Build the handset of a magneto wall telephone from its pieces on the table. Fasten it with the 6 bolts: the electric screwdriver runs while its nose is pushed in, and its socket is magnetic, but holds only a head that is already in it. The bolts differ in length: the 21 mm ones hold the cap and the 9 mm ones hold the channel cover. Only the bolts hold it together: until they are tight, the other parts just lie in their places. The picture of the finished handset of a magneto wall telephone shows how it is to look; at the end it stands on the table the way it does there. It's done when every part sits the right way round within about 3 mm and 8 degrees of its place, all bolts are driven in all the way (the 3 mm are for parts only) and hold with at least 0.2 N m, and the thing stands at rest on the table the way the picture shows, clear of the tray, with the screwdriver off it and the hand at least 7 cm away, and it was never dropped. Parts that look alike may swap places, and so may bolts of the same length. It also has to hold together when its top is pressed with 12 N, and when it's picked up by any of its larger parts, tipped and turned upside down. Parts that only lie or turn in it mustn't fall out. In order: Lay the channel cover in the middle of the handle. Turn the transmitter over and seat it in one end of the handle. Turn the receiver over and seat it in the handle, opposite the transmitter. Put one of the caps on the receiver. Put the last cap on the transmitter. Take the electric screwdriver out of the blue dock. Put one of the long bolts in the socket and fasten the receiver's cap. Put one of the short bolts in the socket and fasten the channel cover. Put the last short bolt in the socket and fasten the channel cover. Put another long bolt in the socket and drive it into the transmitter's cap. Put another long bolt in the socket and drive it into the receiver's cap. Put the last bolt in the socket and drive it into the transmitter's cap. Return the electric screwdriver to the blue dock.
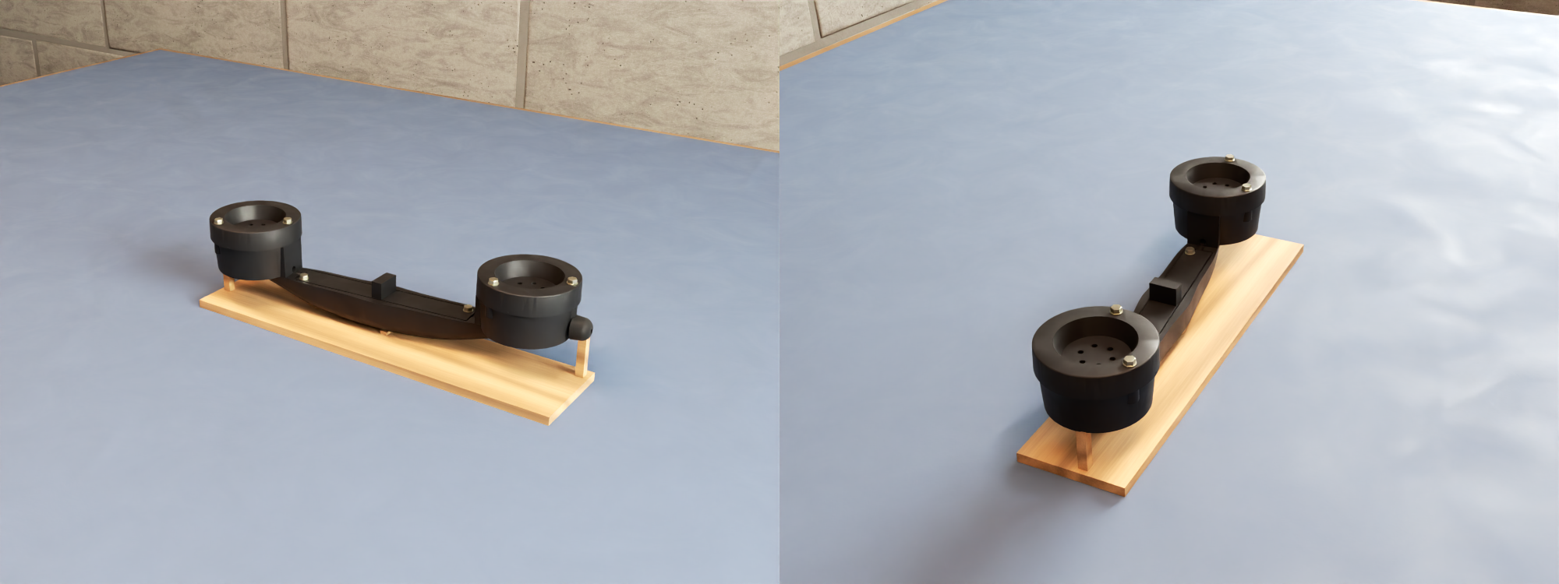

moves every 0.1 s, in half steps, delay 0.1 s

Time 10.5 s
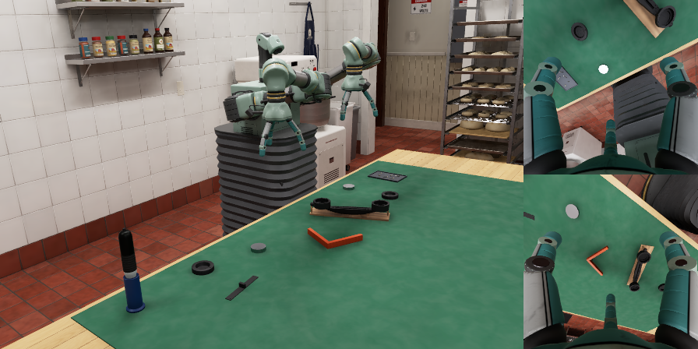C517 R511589624500600500564500577142t500418647i571541647m429541647e549548680 L587578701500600500436500423142t500582647i571459647m429459647e611529766

R498498502 L498498502
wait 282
L500506498500498500500t500495500i496503500m504503500
L502524486500492500500
L504552471500484500500t500489500i491505500m509505500
L504578459500478500500t500489500i490505500m510505500
L505598451500472500500t500491500i490505500m510505500
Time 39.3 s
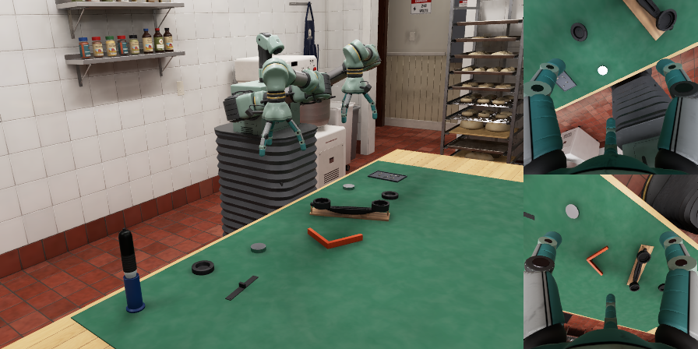C517 R511589624500600500564500577142t500418647i571541647m429541647e549548680 L587582698500600500439500421136t500576647i566462647m434462647e612532763

L504610447498470500500t500494500i490505500m510505500
L506614445498468500500t500495500i490506500m510506500
L508616444498466498500t500495500i490506500m510506500
L508616442500466498500t500494500i491506500m509506500
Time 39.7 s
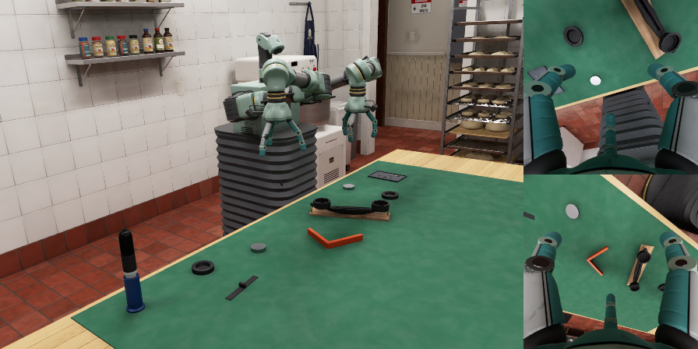C517 R511589624500600500564500577142t500418647i571541647m429541647e549548680 L588600689499600500453500412109t500565647i553469647m447469647e612544756

L503616439500466498500t500493500i490506500m510506500
L499610439498468500500t500492500i490506500m510506500
L500604443498472500500t500491500i490506500m510506500
L503592451498474500500t500491500i490506500m511506500
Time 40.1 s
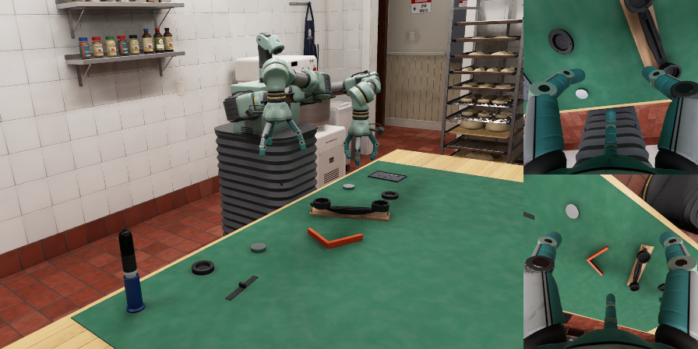C517 R511589624500600500564500577142t500418647i571541647m429541647e549548680 L589619679499600501471500404086t500557647i542476647m458476647e608557746

R501496504 L504574459498478498500t500491500i489506500m511506500
L504552469498484498500t500489500i489506500m511506500
L502528484t500488500i489506500m511506500
Lt500488500i489506500m511506500
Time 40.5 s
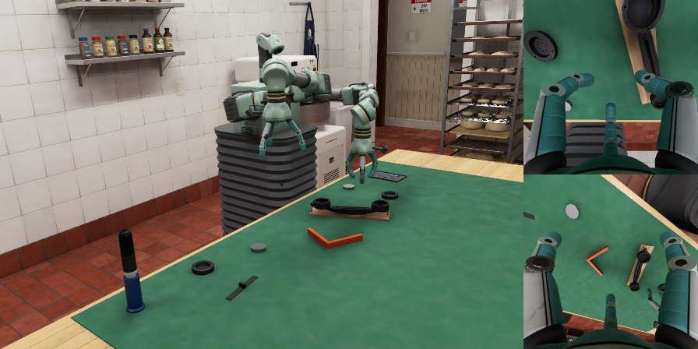C517 R511589624500600500564500577142t500418647i571541647m429541647e549548680 L590633671499600500485500401060t500545647i529483647m471483647e603567740

L500500500t500487500i495503500m505503500
Lt500487500i495503500m505503500
Lt500487500i497502500
Lt500494498i489506496m511507496
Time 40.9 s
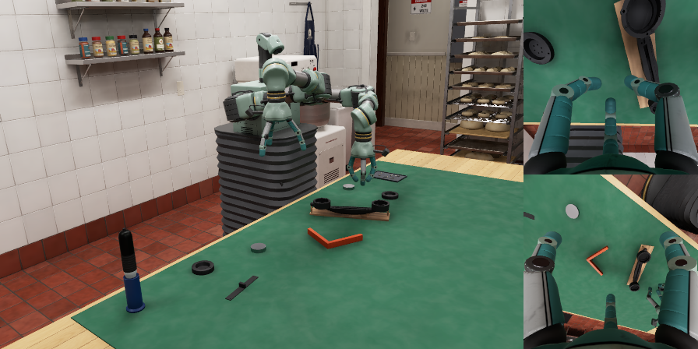C517 R511589624500600500564500577142t500418647i571541647m429541647e549548680 L590635670500600500486500401036t500529647i521488647m480488647e602569739

Lt500484492i477513487m523513487
Lt500498500i501500500m499500500
Li507496503
hold
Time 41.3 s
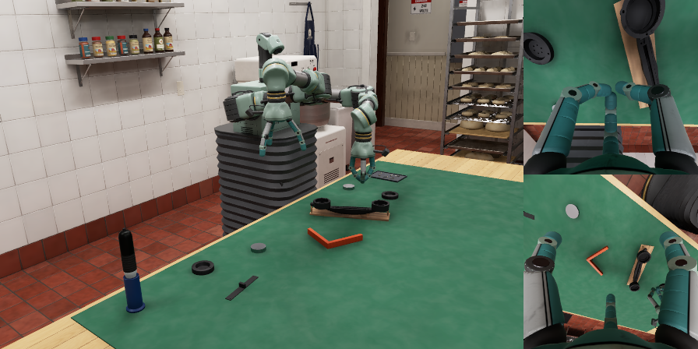C517 R511589624500600500564500577142t500418647i571541647m429541647e549548680 L590635669500600500486500401004t500515643i507497641m493497641e602569739

B500497500
B500491500
B500485500
B500479500
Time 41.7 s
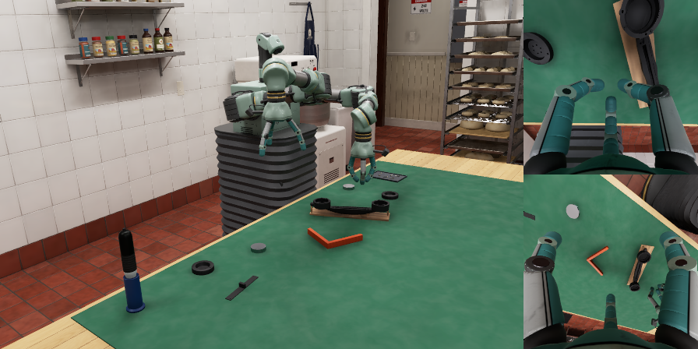C517 R511589624500600500564500577142t500418647i571541647m429541647e548548679 L589635669499600499486499401025t500520647i517490646m482490646e602569738

B500473500
B500467501
B500461501
B500456500
